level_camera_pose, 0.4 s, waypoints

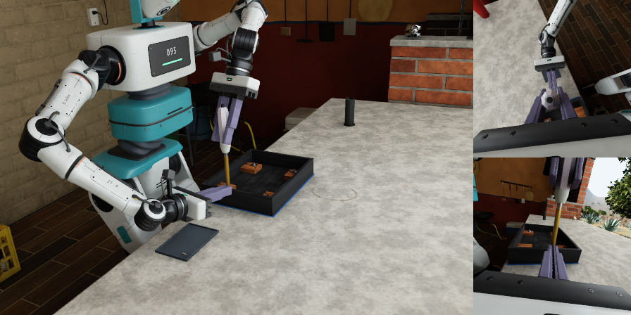R -60 558 1140, 66 15 74, 74 0 -67, 2. L -62 405 1137, -29 90 -32, -75 0 67, 28. Base. Camera 637, -2 38 93, 100 5 0
R485639535566515574574500433002 L485601534471590468425500567028 B500500500

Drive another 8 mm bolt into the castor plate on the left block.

R485639535566514574575500433000 L484602535471590468425500567000
